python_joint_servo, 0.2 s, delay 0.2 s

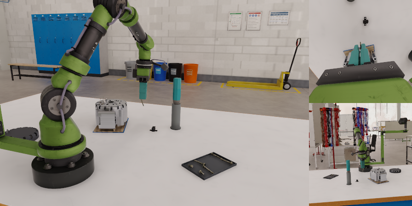R joints 45 28 42 97 -38 75 -125, 415 -83 146, -1 5 -100, -96 -27 0, 8. Camera -504 -452 383, 91 31 -26, 33 -94 1
arm.servo_j([0.778, 0.486, 0.733, 1.692, -0.669, 1.313, -2.175])
arm.gripper.move(0.008)

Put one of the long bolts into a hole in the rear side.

arm.servo_j([0.636, 0.697, 0.781, 1.407, -0.678, 1.584, -2.388])
arm.gripper.move(0.000)
